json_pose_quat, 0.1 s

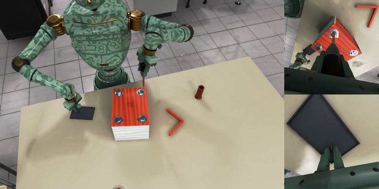R 435 -190 15, 0 0 -100, 80 -60 0, 11. L 452 247 367, 15 -26 -95, 87 50 0, 36. Base. Camera 1204 206 1219, -58 3 -82, 7 100 -2
{"right": {"position": [0.435, -0.190, 0.015], "rotation": [0.001, 0.894, 0.447, -0.001], "gripper": 0.011}, "left": {"position": [0.452, 0.247, 0.367], "rotation": [0.130, 0.495, 0.856, -0.077], "gripper": 0.036}, "base": [0.000, 0.000, 0.000]}

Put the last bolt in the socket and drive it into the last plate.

{"right": {"position": [0.435, -0.191, 0.015], "gripper": 0.010}, "left": {"position": [0.451, 0.247, 0.368], "gripper": 0.026}}
